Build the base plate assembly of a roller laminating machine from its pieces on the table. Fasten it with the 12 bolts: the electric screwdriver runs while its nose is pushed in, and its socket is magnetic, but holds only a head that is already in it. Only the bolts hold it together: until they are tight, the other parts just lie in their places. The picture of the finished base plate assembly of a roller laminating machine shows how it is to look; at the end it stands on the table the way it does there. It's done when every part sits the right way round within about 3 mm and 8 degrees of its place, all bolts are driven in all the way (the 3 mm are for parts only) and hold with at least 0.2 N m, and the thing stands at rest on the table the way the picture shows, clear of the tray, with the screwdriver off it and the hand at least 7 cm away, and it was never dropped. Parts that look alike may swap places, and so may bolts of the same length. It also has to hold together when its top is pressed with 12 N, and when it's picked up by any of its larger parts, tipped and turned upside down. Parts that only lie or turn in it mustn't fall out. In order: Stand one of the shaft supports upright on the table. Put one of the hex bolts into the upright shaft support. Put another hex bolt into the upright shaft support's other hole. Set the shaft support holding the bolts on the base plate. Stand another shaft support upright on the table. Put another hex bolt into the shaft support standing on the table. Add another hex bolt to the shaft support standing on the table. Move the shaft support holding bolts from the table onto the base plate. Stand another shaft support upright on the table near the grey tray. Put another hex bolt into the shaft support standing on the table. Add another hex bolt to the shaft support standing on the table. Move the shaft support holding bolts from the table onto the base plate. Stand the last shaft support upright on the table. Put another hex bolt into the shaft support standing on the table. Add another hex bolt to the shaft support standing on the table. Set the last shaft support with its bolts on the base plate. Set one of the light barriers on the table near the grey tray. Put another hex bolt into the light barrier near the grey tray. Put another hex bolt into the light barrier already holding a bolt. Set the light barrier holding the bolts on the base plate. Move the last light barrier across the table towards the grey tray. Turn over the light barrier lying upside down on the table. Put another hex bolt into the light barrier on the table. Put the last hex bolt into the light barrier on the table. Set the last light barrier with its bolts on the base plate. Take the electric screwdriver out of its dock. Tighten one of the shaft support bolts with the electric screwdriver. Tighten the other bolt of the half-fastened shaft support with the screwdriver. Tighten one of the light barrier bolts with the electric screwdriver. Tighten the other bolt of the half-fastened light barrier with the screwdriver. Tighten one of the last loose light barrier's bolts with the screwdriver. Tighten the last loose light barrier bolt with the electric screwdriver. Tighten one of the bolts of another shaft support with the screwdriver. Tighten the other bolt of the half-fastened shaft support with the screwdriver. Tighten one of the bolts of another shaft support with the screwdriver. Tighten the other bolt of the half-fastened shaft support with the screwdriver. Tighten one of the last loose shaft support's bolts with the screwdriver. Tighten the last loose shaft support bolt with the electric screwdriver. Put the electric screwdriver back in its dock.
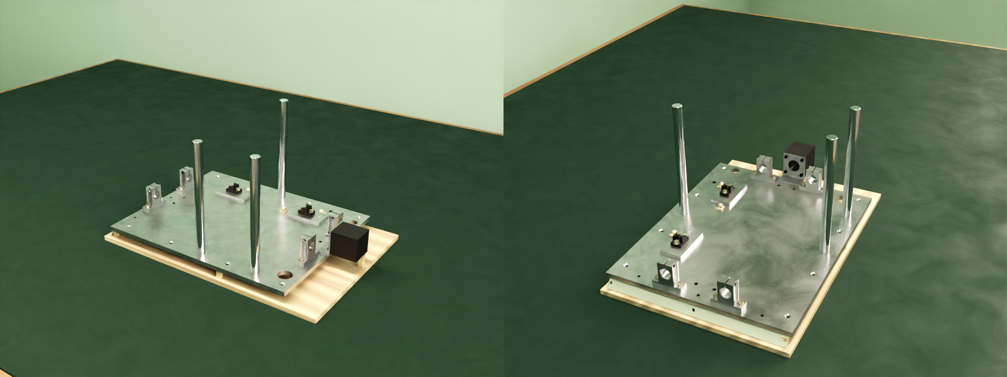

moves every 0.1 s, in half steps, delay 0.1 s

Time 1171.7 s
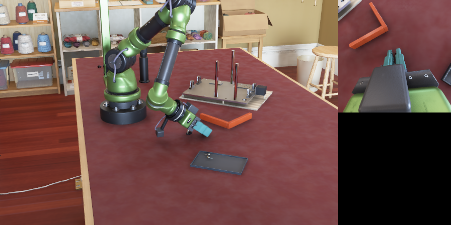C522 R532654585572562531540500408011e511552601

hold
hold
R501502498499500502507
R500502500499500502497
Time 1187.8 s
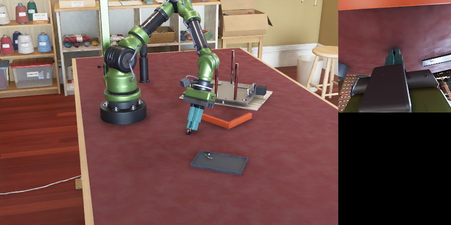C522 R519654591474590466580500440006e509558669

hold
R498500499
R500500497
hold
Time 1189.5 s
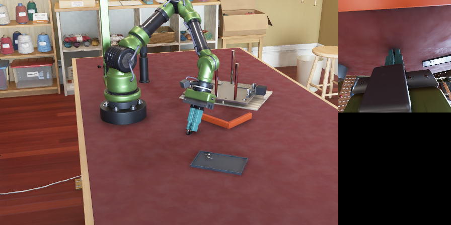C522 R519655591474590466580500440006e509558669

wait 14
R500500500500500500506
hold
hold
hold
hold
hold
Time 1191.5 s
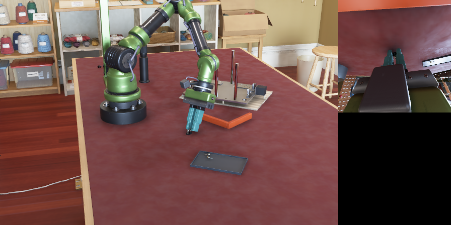C522 R519654591474590466580500440012e509558669

hold
hold
hold
hold
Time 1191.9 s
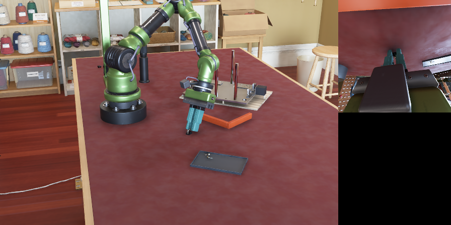C522 R519654591474590466580500440012e509558669

hold
hold
hold
hold
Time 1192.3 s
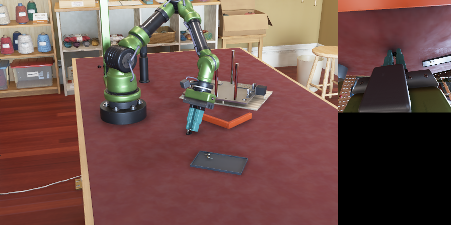C522 R519654591474590466580500440012e509558669

hold
hold
hold
hold
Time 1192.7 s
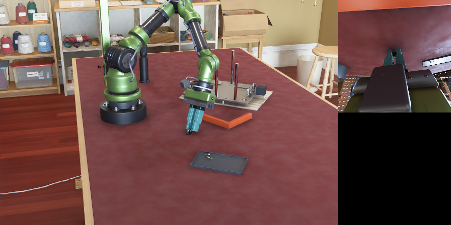C522 R519654591474590466580500440012e509558669

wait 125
R500498500
R500494500
R502488501
R503480503
R503474503504500498515
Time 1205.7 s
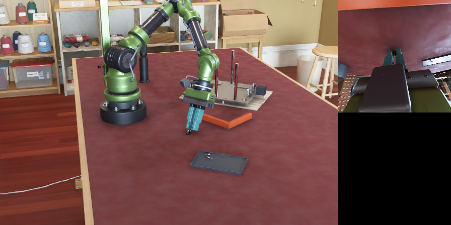C522 R519652591474590466580500440012e508557669

R502472501509500495500
R497474497514500489500
R494478492524500481500
R492486488532500477500
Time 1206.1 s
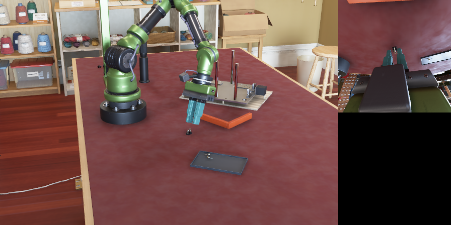C522 R519647591480594473580500440027e503548662

R489494486534500474500
R489498486529500477500
R490500490521500484500
R494500495513500490500e487482456
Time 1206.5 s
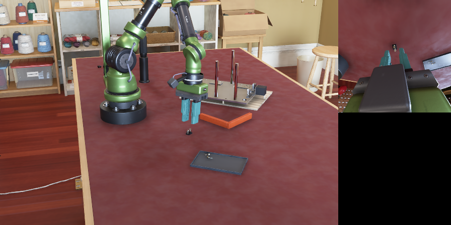C522 R517646588498600497580500440027e499537644

R498500499
hold
hold
hold
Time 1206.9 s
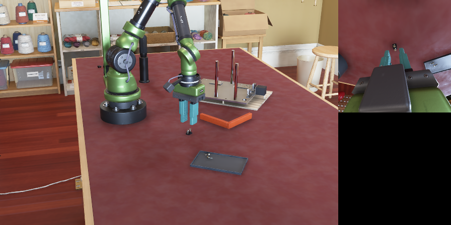C522 R517646587500600500580500440027e498536642

hold
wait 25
R500506500
R500514500
R500524500500502500500
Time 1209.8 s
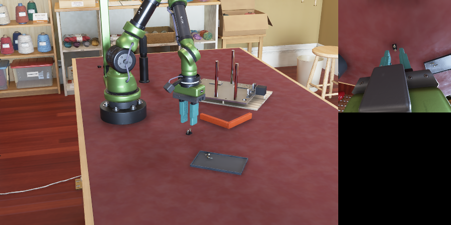C522 R517647587500600500580500440027e499537641

R501532498
R500532500
R500528500
R500520500
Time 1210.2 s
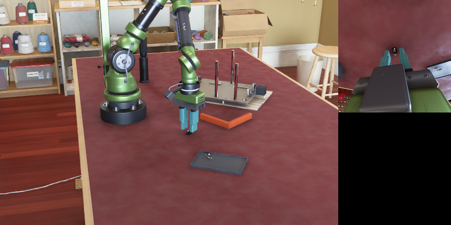C522 R517654587500600500579500439027e504540639

R500512500500502500500
R500506500
hold
hold
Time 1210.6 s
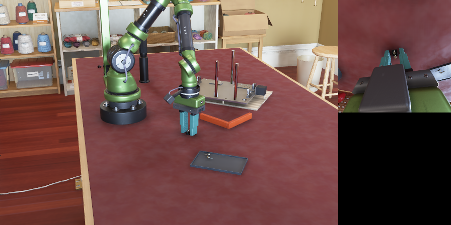C522 R517655587500600500579500438027e505541638

R500498500500500500480
hold
R500500500
hold
hold
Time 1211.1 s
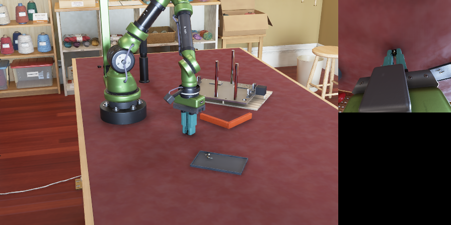C522 R517655587500600500579500438012e505541638

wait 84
R500496500
R500490500
R502482501
R502474501
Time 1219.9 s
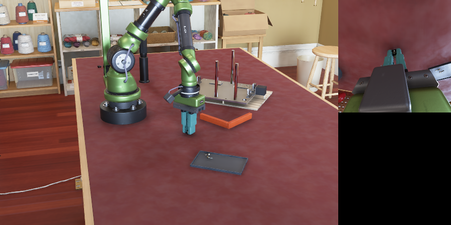C522 R517654587500600500579500438012e504540639

R503466505502498501500
R507458511500494503500
R514452521501488506500
R519450536502482510500
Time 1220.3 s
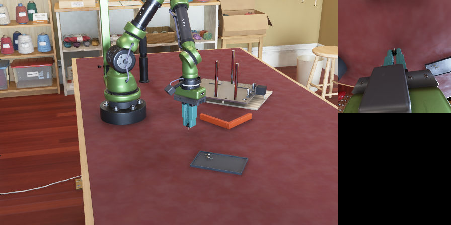C522 R518645590498600500582502442012e497536644

R528450554504476511500
R537450566506472512500
R537454574507468513500
R537460582507466513500
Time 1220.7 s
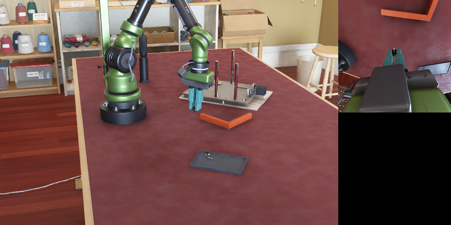C522 R525634603489599502591511460012e490534651

R533466586507468511500
R530470589508468509500
R522474593508468509500
R515478595509468508500e475492505
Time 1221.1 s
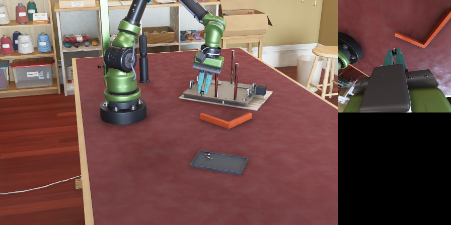C522 R531627622480598502597520483012e484534656

R506480598511466506500
R498482597509466505500
R492486599510466503500
R487492598512464502500e474488484
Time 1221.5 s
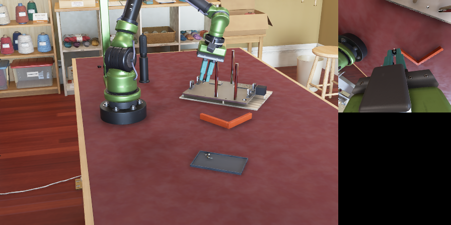C522 R532624640477597503597523506012e478532656

R486494597511460499500e480484468
R487496595510458498500e486488473
R495500591511458496500e498496490
R505504589511458493500
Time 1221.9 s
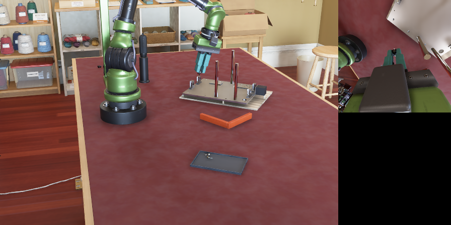C522 R529623661476597503591521536012e475530652

R519510588510458490500
R532516588509458489500
R543522587506458487500
R549528586504458485500
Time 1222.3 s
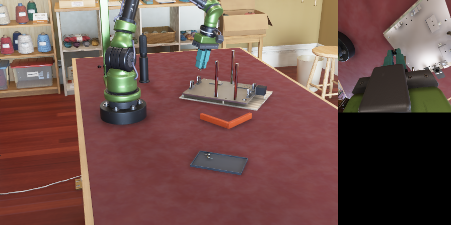C522 R534625679482598502576512564012e478534661

R552534581505462484500
R554540573504464483500
R550542562501468483500
R541542551500474484500
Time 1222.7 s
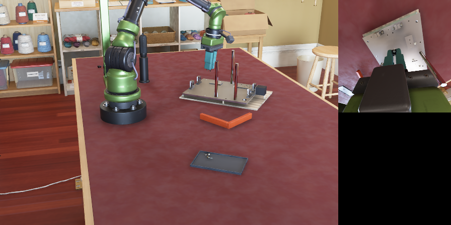C522 R546634697494600501553503584012e484543672

R531540535502482488500
R519534521501488493500
R510522510
R503512503
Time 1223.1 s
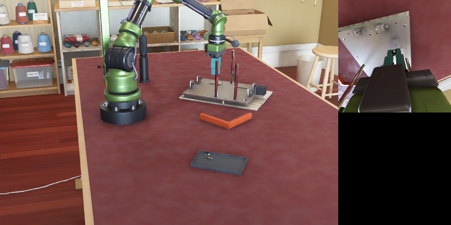C522 R550641703499600500545500589012e487548677

R500506500501500498500
hold
hold
hold
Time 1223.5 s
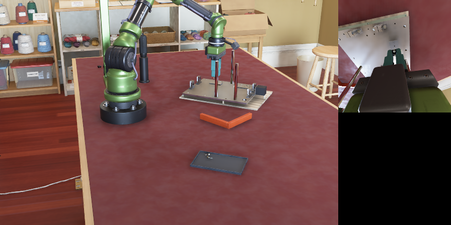C522 R550642703500600501545499589012e487548677

hold
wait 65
R500502500
R500506500
R502510501
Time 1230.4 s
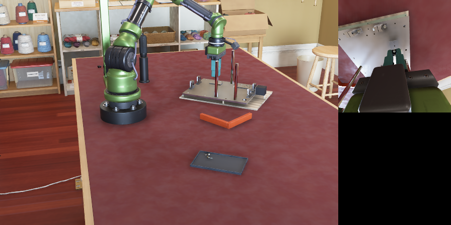C522 R550643703500600501545499589012e487548677

R502512501498502499500
R500512503
R499512502
R500512500
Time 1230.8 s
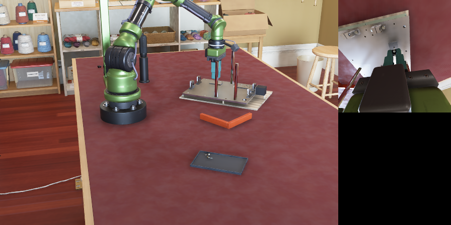C522 R551645703500600500546500589012e487549678

R500510500
R500508500
R500508500
R500510500
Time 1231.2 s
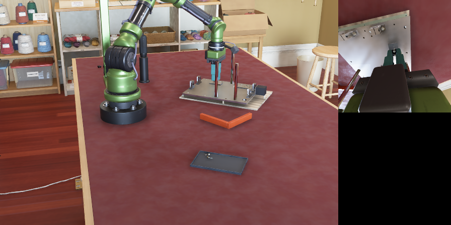C522 R551647703500600500546500589012e488550679

R500510500
hold
R500504500
hold
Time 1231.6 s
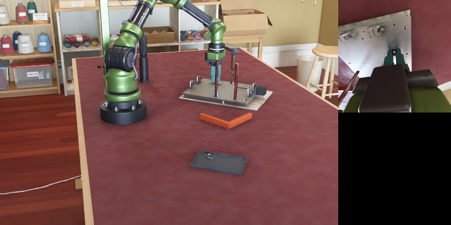C522 R551648703500600500546500589012e488551679

hold
hold
hold
hold
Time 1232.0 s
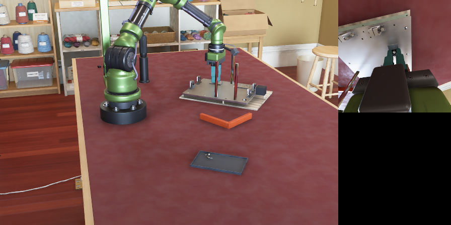C522 R551648703500600500546500589012e488551679

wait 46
R500500500500500500515
R500500500500500500509
hold
hold
hold
hold
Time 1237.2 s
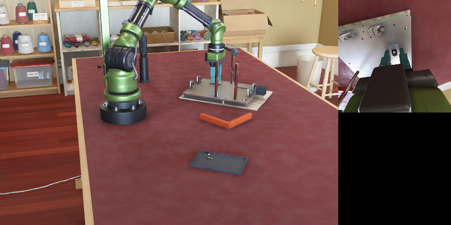C522 R551648703500600500546500589021e488551679

hold
hold
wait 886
R500498500
R501494498
